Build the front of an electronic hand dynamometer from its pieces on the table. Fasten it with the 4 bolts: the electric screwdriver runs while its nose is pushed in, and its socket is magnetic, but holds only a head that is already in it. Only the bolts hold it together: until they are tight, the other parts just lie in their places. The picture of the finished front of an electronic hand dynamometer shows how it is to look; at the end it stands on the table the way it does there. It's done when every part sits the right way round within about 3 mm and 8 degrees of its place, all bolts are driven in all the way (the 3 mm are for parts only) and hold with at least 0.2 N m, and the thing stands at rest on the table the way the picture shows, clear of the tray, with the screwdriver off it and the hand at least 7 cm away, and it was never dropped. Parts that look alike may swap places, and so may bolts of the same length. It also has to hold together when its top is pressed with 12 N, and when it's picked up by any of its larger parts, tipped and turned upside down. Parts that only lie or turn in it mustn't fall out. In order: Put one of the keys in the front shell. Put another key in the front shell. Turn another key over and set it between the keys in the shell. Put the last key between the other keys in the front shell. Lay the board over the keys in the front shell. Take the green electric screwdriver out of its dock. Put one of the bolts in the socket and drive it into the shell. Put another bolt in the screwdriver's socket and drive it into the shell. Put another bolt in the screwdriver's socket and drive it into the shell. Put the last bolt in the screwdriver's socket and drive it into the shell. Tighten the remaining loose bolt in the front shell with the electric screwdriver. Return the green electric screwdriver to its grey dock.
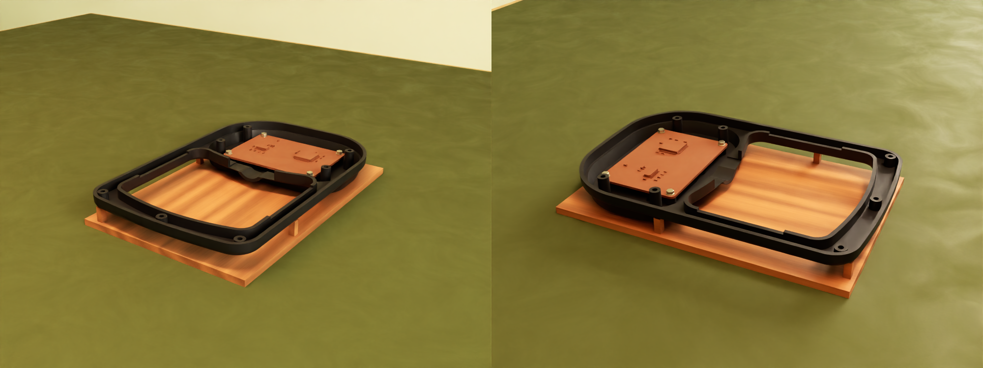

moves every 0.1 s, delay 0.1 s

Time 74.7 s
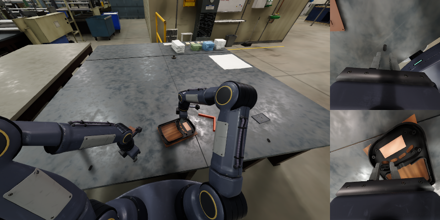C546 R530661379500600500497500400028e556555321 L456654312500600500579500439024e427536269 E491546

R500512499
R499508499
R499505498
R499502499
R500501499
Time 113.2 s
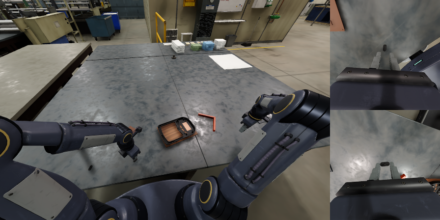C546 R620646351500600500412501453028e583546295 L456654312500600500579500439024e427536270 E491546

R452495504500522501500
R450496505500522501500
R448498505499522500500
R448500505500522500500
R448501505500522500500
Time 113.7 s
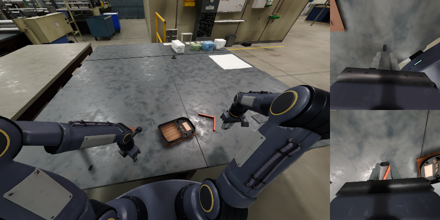C546 R593645353500600500400500493028e574541292 L456654312500600500579500439024e427536270 E491546

R448501505500523500500
R449502504500523501500
R449503503500522501500
R448505503500522500500
R449507504500522500500
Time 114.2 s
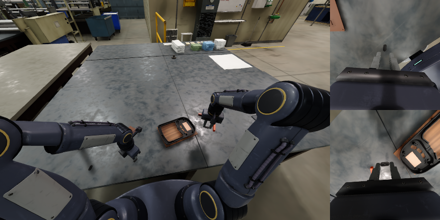C546 R565646356500600500406500534028e566539294 L456654312500600500579500439024e427536270 E491546

R453511504500521500500
R458518503500517500500
R463524503501513501500e472508521
R479524502501507501500
R492521501
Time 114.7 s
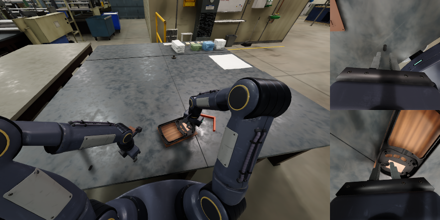C546 R541655358500600499423500564028e552541303 L456654312500600500579500439024e427536269 E491546

R498512500
hold
hold
R501499499
hold
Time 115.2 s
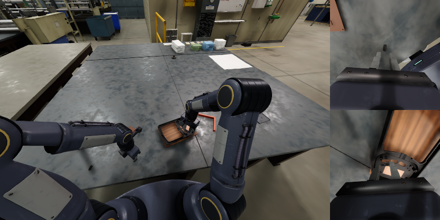C546 R539661359499600500424500565028e549543307 L456654312500600500579500439024e427536270 E491546

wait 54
R500502500
R500507502
R500510502
R500510501
R500507499
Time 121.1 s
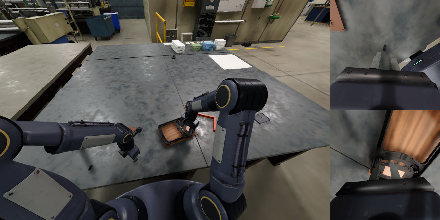C546 R539663360499600500424500565028e549545310 L456654312500600500579500439024e427536270 E491546

R499505498
R499503498
R500502499
R501501499
R500501499
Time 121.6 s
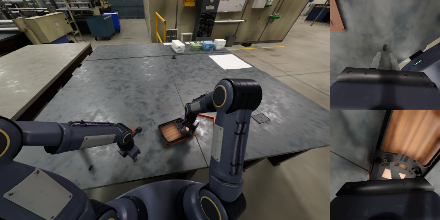C546 R538666359499600500424500565028e548546311 L456654312500600500579500439024e427536270 E491546

R500501499
hold
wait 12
R501499499
R501498499
hold
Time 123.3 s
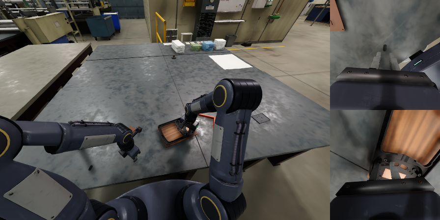C546 R539666359499600500424500565028e548546311 L456654312500600500579500439024e427536270 E491546

R500500499
R500501499
R500501499
hold
hold
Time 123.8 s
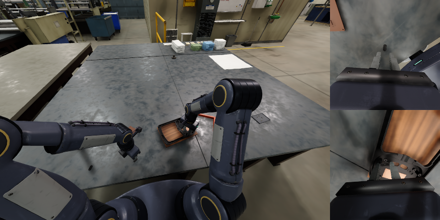C546 R539666359499600500424500565028e548546311 L456654312500600500579500439024e427536270 E491546

hold
hold
hold
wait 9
R500499500500500500514
R500499500500500500504
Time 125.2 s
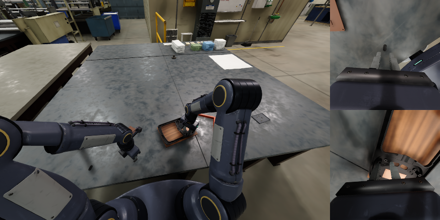C546 R539667359499600500424500565028e548546311 L456654312500600500579500439024e427536270 E491546

hold
hold
hold
hold
hold
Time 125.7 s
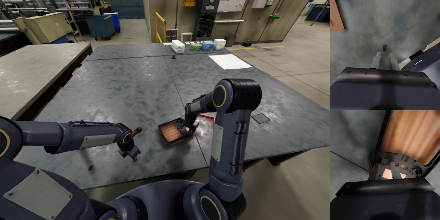C546 R539667359499600500424500565032e548546312 L456654312500600500579500439024e427536270 E491546

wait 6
R501499499500500500492
hold
hold
hold
hold
hold
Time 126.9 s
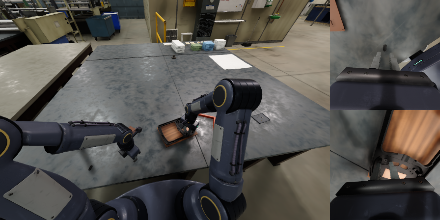C546 R539667359499600499424500565024e548546311 L456654312500600500579500439024e427536270 E491546

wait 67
R499494499 L500505499
R499484499 L499517499
R501472499 L499525499500501500500
R505462500 L500527499
R508460500 L500521499
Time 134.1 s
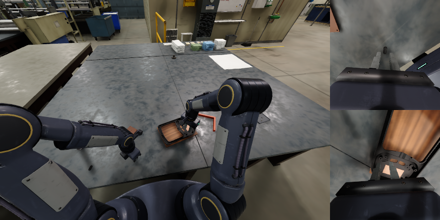C546 R539658359499600500424500565024e550544307 L456662312500600500579500438024e429538276 E491546

R509466500 L500510499
R506477500 L500502499
R503489499
R501497499
hold
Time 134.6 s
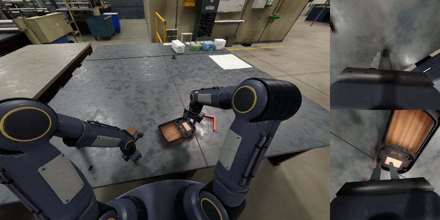C546 R542645360499600500424500565024e554539299 L456666312500600500579500438024e431540281 E491546

hold
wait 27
L500501500
L500502500
L500503500
L500504500
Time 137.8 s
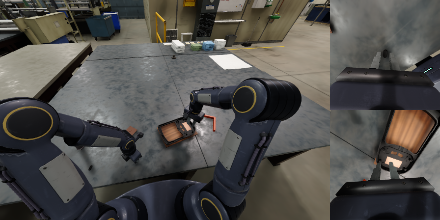C546 R542645360499600499424500565024e554539299 L456667312500600500579500438024e431540282 E491546

L500504499
L500503499
L501503499
L501503499
L500502499
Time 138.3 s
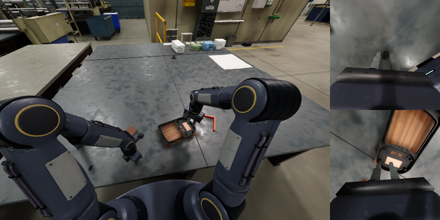C546 R542645360499600499424500565024e554539299 L456669312500600500579500438024e433541284 E491546

L499502499
L499502499
L500500499
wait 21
L499499499
L498498499
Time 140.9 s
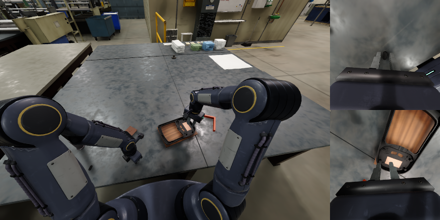C546 R542645360499600499424500565024e554539299 L456670312500600500579500438024e433541285 E491546

hold
hold
L500500499500500500484
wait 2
L500499499
hold
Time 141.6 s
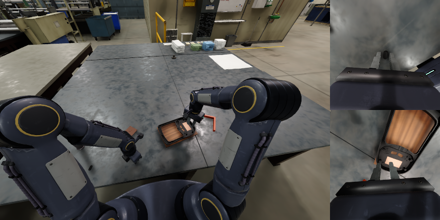C546 R542645360499600499424500565024e554539299 L456669312500600500579500438019e432541284 E491546

hold
hold
hold
L500500500500500500497
hold
L500499499
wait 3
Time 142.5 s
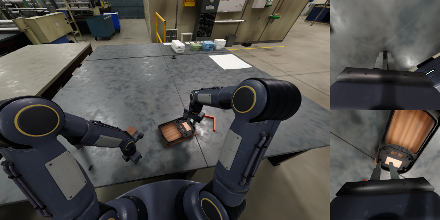C546 R542645360499600499424500565024e554539299 L456669312500600500579500438010e432541284 E491546

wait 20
R497498498499502503500 L500497499501499499500
R488493496497506514500 L502487499501498496500
R478489493495511524500 L504476501501495491500
R473486491493513528500 L508470505501491483500
R471484491491513530507 L513467509501488476500
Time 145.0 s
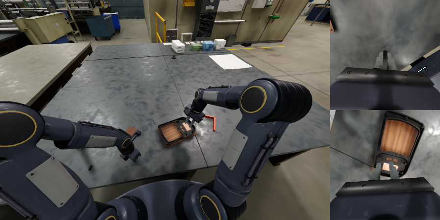C546 R536643358475597495434487574024e559539298 L457662313510599501582493443010e427539278 E491546

R471484492490512530500 L517469512501486473500
R471483492488512530513 L520470516500486472500
R471483492486511529500 L523472519498487471500
R472482492485510529500 L524474521497488471500
R473482491485509529500 L524475522496489471500
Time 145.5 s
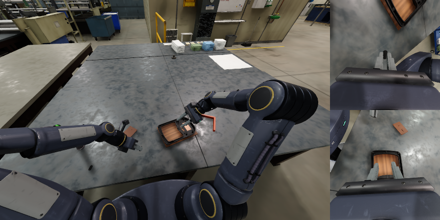C546 R520634354428568488462477590037e567542301 L467646321555583509579451464010e411541266 E491546

R473483491484508529500 L524476522495490471500
R473484492483506529500 L523476521493491470500
R473485492483504528500 L523476521492492470500
R474487493484503527500 L523477522492493471500
R474490493486502522500 L522478521492494471500
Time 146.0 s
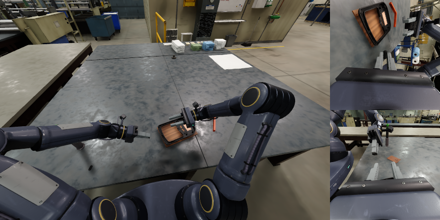C546 R506626350403518484482492598037e572551311 L480633333588544514546413483010e398552275 E491546

R473494494492501513500 L523478522491495470500
R477497494 L521479522491497473500
R487499495 L519482519494499480500
R496500497500500500500 L515487515496500487500
L509493508498500494500
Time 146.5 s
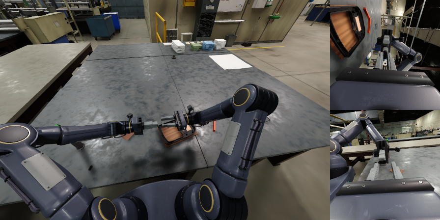C546 R495623347401500484484499599037e571557318 L491623345599503516503400499010e389573289 E491546

hold
hold
hold
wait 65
R500499499
R496498498
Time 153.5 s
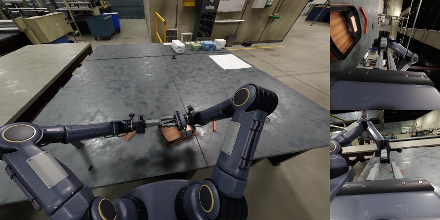C546 R495624347401500485485500599037e571557319 L492622347599500516500400500010e389576292 E491546

R492497497499499500500
R491497497
R492499498
hold
R499499499
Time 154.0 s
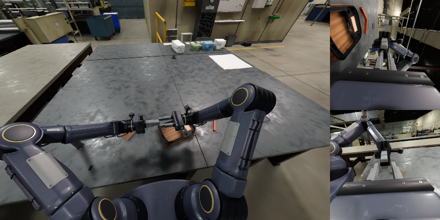C546 R491623346401500484484501599037e570557319 L492622347599500516500400500010e389576292 E491546

R500499499
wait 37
R500499499500500500487
hold
hold
hold
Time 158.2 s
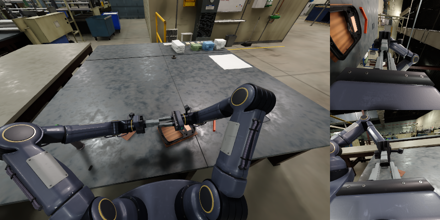C546 R491623346401500484484501599028e570557319 L492622347599500516500400500010e389576292 E491546

hold
R500499499500500500496
hold
hold
hold
hold
hold
hold
hold
hold
hold
hold
L500499499500500500510
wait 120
R502500499501500500500 L499500499
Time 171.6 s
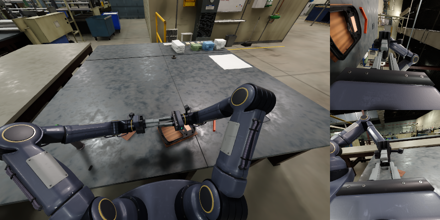C546 R491623346401500484484501599028e570557319 L492622347599500516500400500020e389576292 E491546

R511502501503500494500 L490500498
R521504504506500487500 L479500496499500501500
R528509507509499479500 L466502491492499507500
R530514509511498474500 L458505487483498514500
R530517510513497471500 L455509485478497517500
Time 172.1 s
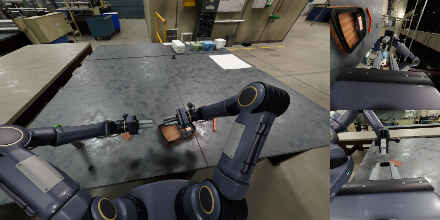C546 R501626349404524484482494598028e570551312 L480623344598509517507401509020e388570286 E491546

R530519511513497470500 L455513483476496519506
R531521513512496469500 L455515481476494520500
R531523514511495469500 L456516480477492520500
R530524514511494470500 L457517479478490520500
R529525513510494470500 L456516479478489520512
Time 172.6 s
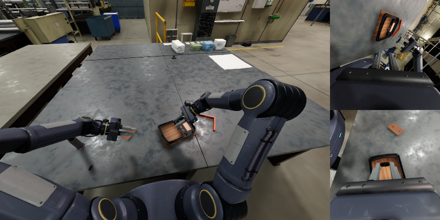C546 R517638356434574489469486594028e565544304 L456630335586549515535422551026e398550269 E491546

R527526512509493469500e473496502 L456515478479488520500
R526527512509493469500 L454517478481486521505
R523528511508492469500 L454519476482484522500
R521530509506492469500 L454519474483483522500
R513528505504495479500 L455517475485483521500
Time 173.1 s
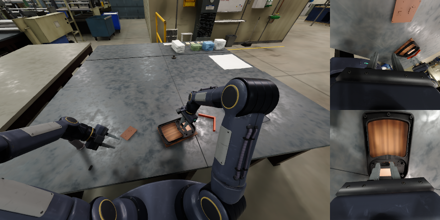C546 R531652364485599498450494587028e551542306 L432640322558581510539462584038e408541258 E491546

R506526501502498491500 L455515475487482521500
R503517499501499497500 L454515475489481523500
L454516475490480523500
L455515476492480522500
L457513476494481521500
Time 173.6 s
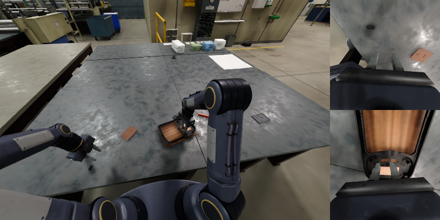C546 R534661365500600501447499585028e542546310 L407649309519598504514494599038e413538252 E491546

R500500499 L465511480496487515500
L474509485498494508500
L485506491
hold
hold
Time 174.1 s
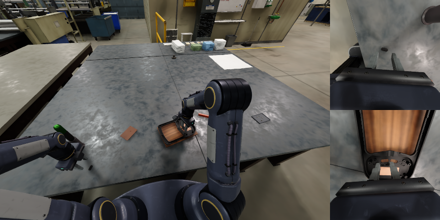C546 R534661365500600501447499585028e542546310 L392653301500600500498500600038e413537251 E491546

hold
hold
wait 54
R500502499
R500509499
R500514499
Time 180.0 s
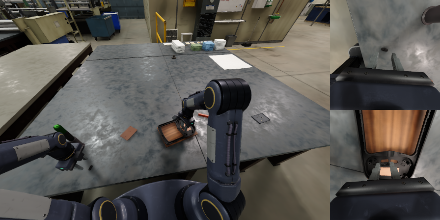C546 R534662365500600501447499585028e541546311 L392653301500600500498500600038e413537251 E491546

R500510499
R501504499
R501502499
hold
R501501500
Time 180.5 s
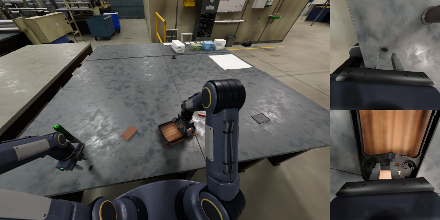C546 R534666365500600501447499585028e541548313 L392653301500600500498500600038e413537251 E491546

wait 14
R500499499
R500499499500500500515
R500499499500500500504
hold
hold
